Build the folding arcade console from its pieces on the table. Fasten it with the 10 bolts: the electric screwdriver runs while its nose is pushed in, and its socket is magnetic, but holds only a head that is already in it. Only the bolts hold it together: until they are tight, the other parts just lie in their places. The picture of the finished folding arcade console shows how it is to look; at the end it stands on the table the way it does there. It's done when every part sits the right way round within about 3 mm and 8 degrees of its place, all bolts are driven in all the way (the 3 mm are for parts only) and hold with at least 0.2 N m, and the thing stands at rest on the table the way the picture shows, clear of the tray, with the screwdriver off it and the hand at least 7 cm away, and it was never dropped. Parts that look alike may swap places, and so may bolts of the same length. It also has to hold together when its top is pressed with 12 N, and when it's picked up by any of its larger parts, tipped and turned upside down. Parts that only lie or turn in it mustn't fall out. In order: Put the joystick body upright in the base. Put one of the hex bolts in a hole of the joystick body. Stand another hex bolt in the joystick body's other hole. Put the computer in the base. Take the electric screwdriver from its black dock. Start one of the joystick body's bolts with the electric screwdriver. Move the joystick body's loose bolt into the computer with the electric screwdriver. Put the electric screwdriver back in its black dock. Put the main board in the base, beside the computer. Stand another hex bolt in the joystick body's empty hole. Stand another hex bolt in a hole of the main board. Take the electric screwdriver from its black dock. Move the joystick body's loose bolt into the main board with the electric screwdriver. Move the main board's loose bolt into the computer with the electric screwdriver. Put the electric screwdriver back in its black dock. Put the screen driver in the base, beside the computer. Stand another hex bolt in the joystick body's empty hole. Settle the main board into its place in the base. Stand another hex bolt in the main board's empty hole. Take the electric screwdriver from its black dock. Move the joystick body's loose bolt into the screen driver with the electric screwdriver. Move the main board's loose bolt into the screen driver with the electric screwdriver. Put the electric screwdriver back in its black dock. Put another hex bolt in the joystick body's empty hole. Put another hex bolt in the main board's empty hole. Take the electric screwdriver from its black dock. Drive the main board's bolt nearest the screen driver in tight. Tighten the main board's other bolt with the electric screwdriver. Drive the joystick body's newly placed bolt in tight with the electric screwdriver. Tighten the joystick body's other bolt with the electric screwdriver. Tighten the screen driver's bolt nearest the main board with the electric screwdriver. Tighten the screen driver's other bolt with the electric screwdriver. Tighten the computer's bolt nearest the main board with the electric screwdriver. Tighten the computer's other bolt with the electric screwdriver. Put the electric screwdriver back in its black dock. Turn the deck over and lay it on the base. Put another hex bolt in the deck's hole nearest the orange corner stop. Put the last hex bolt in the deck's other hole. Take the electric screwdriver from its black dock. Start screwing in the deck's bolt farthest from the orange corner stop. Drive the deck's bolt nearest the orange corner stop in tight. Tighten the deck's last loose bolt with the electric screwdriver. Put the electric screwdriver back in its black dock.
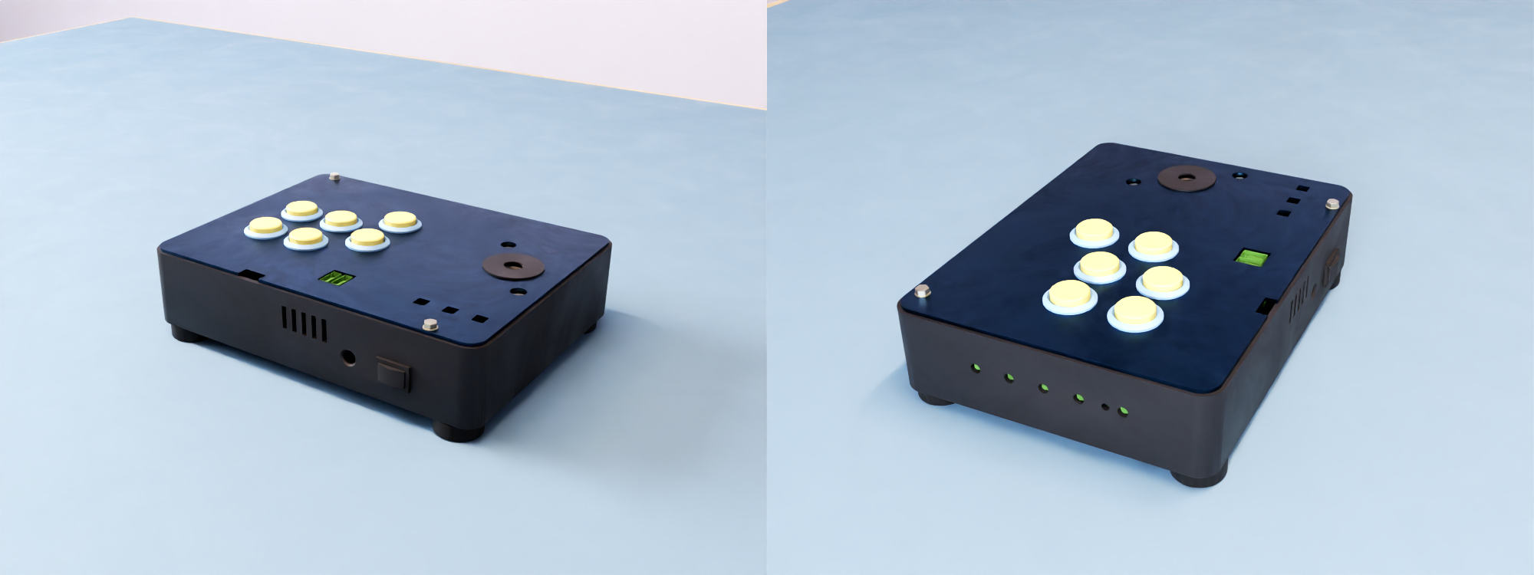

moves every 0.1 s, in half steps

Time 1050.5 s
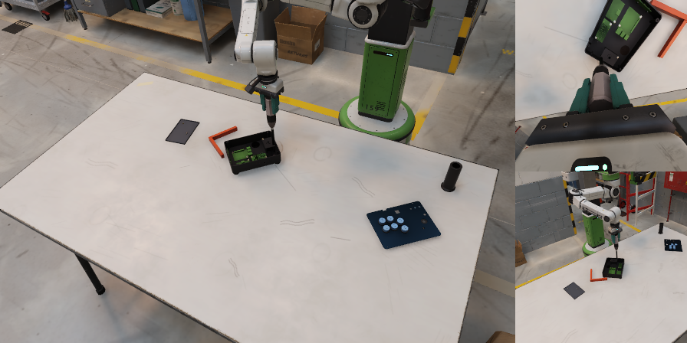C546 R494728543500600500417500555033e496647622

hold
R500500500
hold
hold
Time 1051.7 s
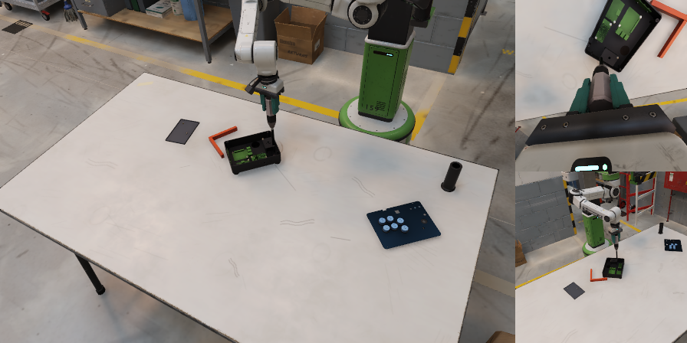C546 R494728543500600500417500555033e496647622

R500498500
R500496500
R500494500
hold
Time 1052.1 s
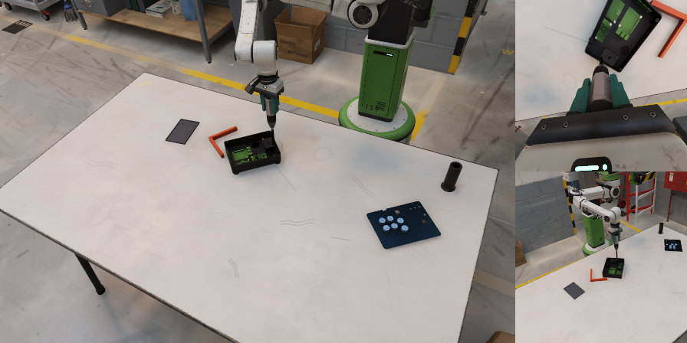C546 R494728543500600500417500555033e496647622

hold
hold
R501498502
R500500500
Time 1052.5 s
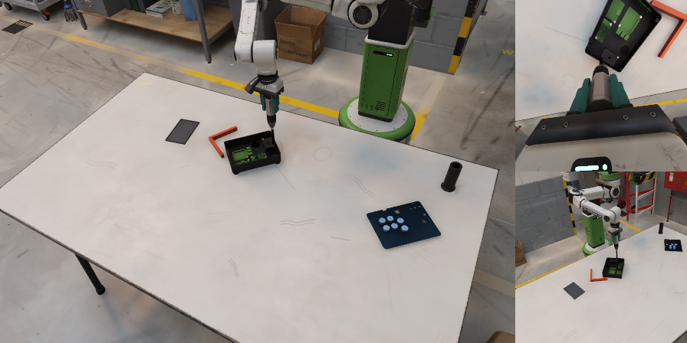C546 R494728543500600500417500555033e496647622

R500500500
hold
hold
hold
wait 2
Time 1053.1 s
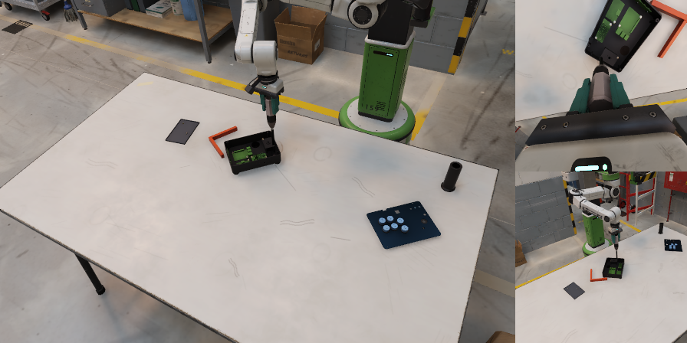C546 R494728543500600500417500555033e496647622

hold
hold
R500500500
R502502499
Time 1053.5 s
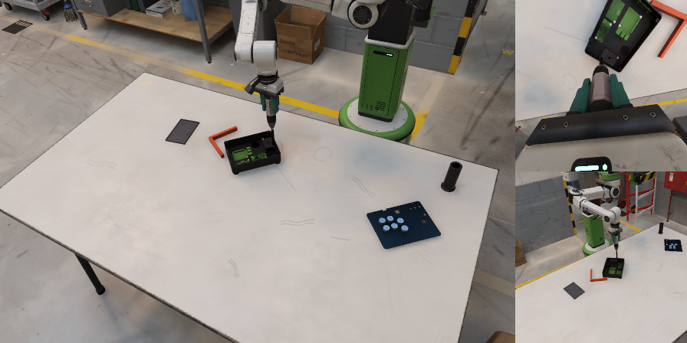C546 R494728543500600500417500555033e496647622

R502504499
R501510502
R501514502
R500512500
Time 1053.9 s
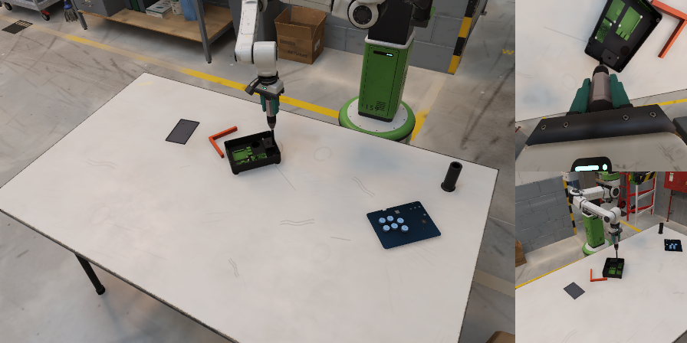C546 R494729543500600500417500555033e496647622

hold
R500512500
hold
R500516500
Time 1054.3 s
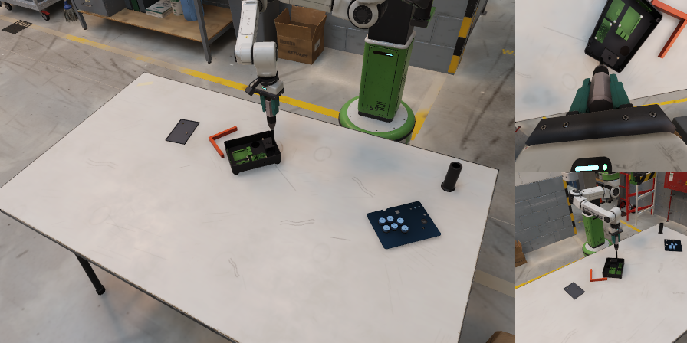C546 R494729543500600500417500555033e496648622

R501518502
R501520502
R501524502
hold
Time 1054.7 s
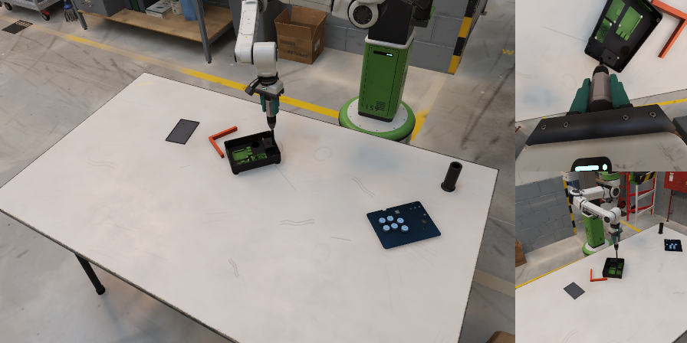C546 R494729543500600500417500555033e496648622

R503526501
hold
hold
hold
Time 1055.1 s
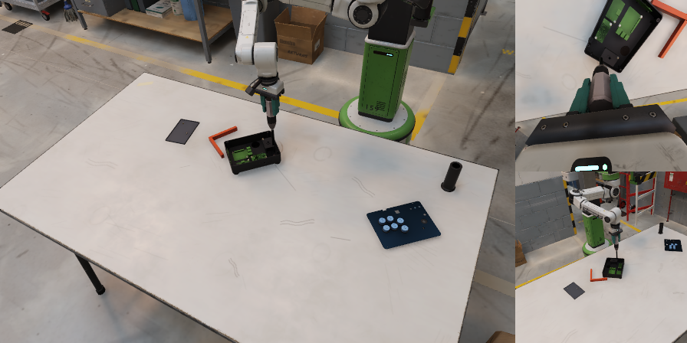C546 R494729543500600500417499555033e495648621

hold
hold
hold
hold
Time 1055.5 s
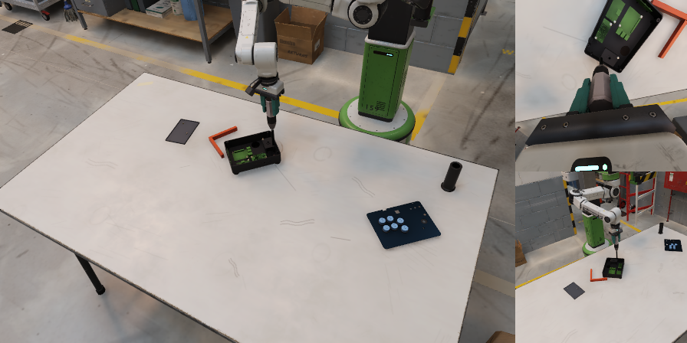C546 R494730543500600500417499555033e495648621

hold
hold
hold
hold
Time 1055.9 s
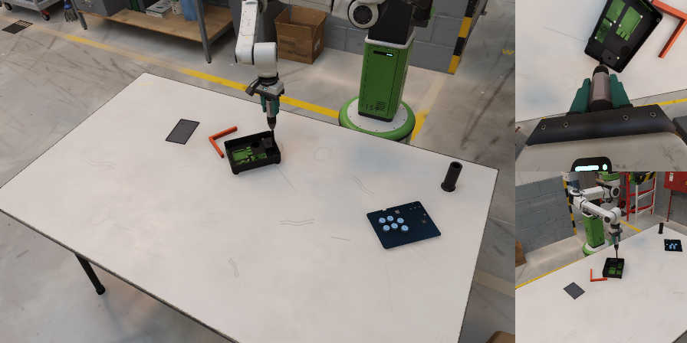C546 R494730543500600500417499555033e495648621

hold
hold
hold
hold
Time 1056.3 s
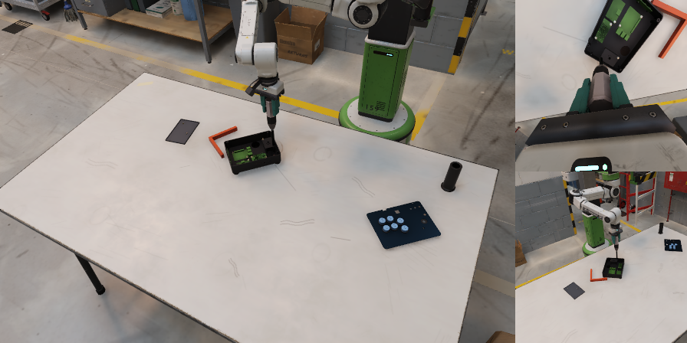C546 R494730543500600500417499555033e495648621

hold
hold
hold
hold
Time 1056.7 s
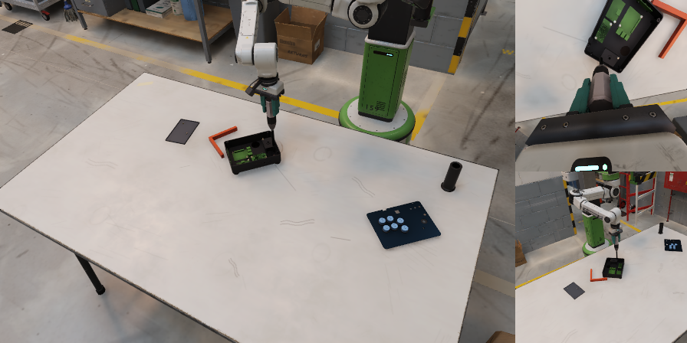C546 R494730543500600500417500555033e495648622

hold
hold
hold
hold
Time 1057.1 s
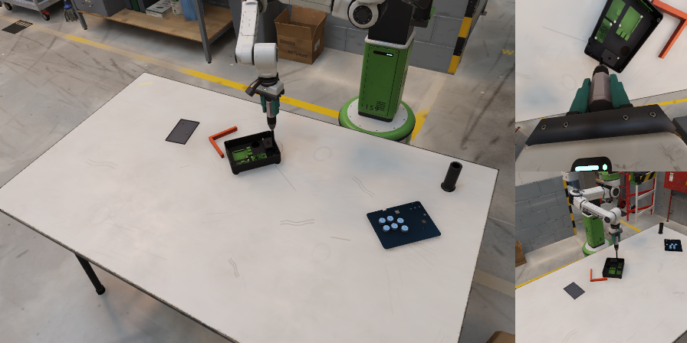C546 R494730543500600500417500555033e495648622

hold
R501522502
R501520502
hold
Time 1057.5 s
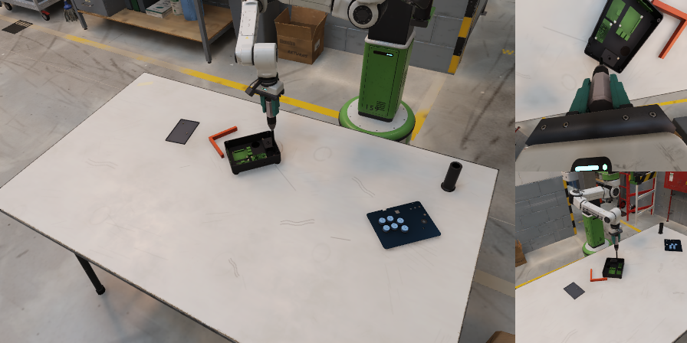C546 R494730543500600500417500555033e495648622

hold
hold
hold
hold
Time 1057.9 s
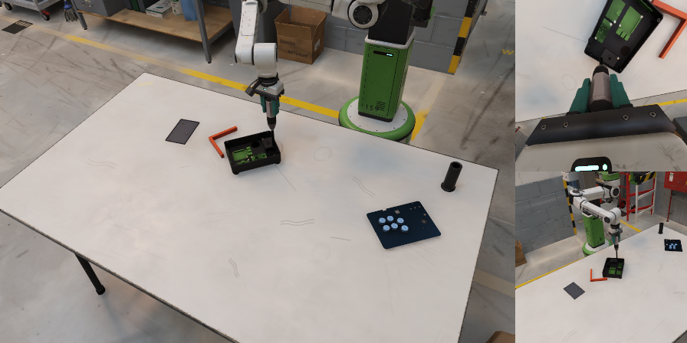C546 R494730543500600500417500555033e495648622

hold
hold
hold
hold
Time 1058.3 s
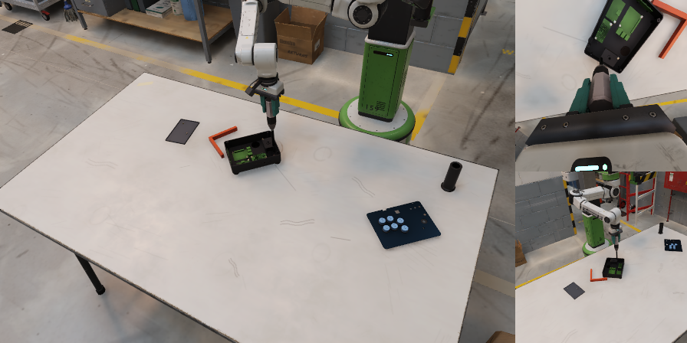C546 R494730543500600500417500555033e495648622

hold
hold
hold
hold
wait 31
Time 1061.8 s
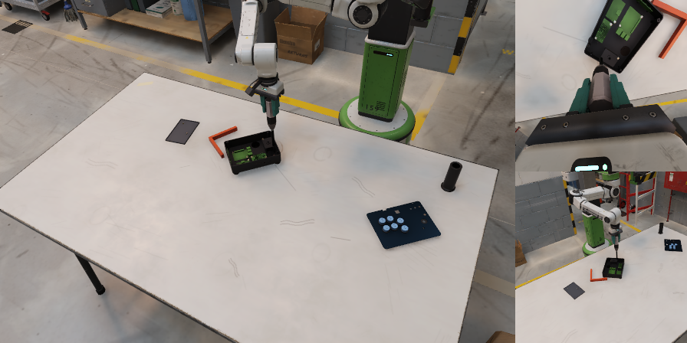C546 R494730543500600500417500555033e495648622

hold
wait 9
R501518502
R501510502
R501504502
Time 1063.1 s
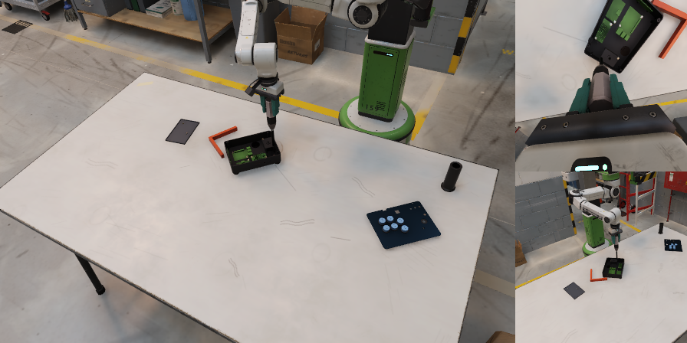C546 R494730543500600500417500555033e496648622

R501498502
R502496499
R504500494504500500500
R505502484510500502500
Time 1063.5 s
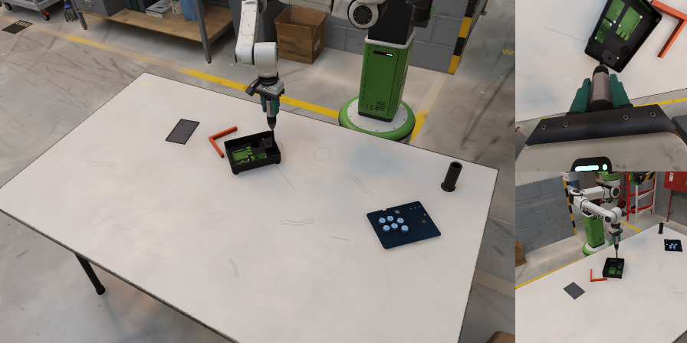C546 R494729542499600502417498555033e495647621

R509502473516500505500
R511504465523500506500
R510510459528500506500
R511512456528500506500
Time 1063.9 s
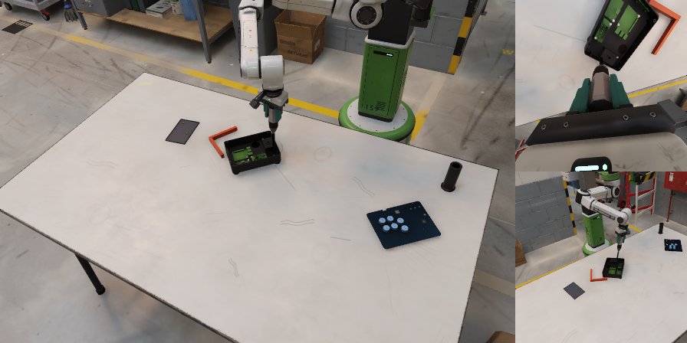C546 R496730534494598521417484553033e491644602

R512514458529500508500
R511516461527500509500
R509514469522500507500
R505510479515500503500
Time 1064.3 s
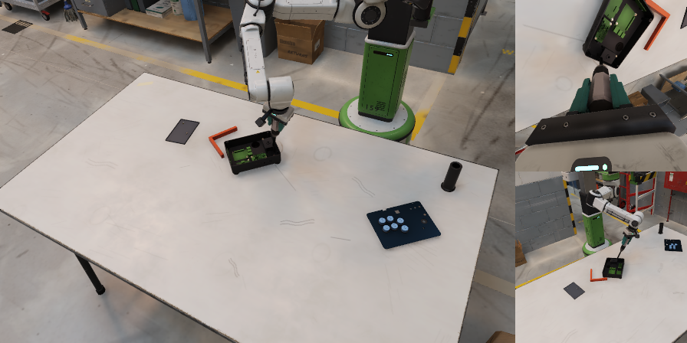C546 R498733526489591539418469549033e490645579

R503506492
R502500499
R500496500
R501492497
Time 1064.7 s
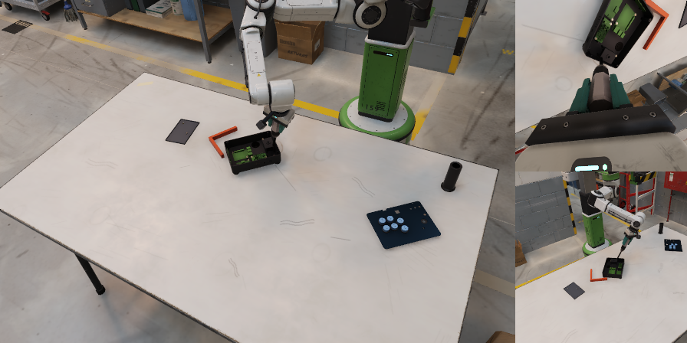C546 R498733525489591541418469548033e490646576

R502488495500500500500
R503484496501502502500
R500476500497508504500
R496472506494514505500
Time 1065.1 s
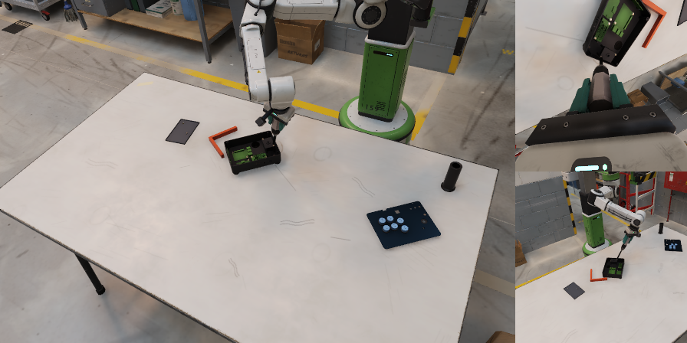C546 R498729525489591539421468552033e491644576

R490474516490522507500
R488480522489528510500
R488482524489532510500
R488484524488536511500
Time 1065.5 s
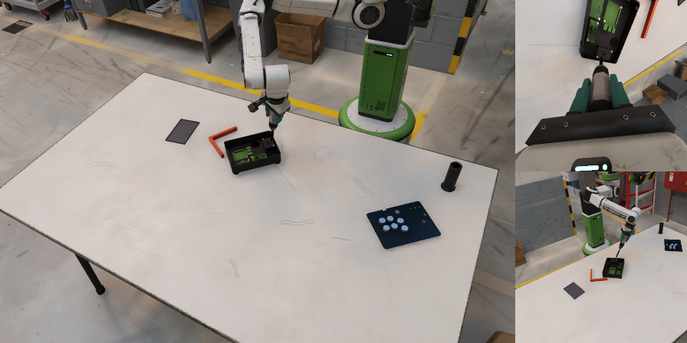C546 R496725529491594534436468570033e491640584

R485486528485542510500
R481484534483550511500
R481482537481556512500
R481482539480558510500e510492578
